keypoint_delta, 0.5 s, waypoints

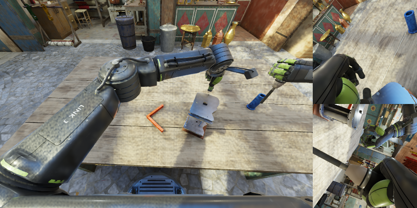R 505 282 418, -11 38 92, -99 -2 -12, 0, tips 16 42 123, 21 49 125, 4 45 122, -12 47 122, -28 50 109. L 267 361 407, 3 100 4, -59 5 -81, 11, tips 18 -29 107, 18 -66 108, 6 -43 74, -10 -40 66, -22 -40 59. Base. Head 0 50. Camera 560, 0 77 64, 100 0 0

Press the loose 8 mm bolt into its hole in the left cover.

R592522547583473497584476511t509524489i497473485m501499499l500501500 L500500501497500495502500503t500500500i500500500m500500499r500500500l500500499
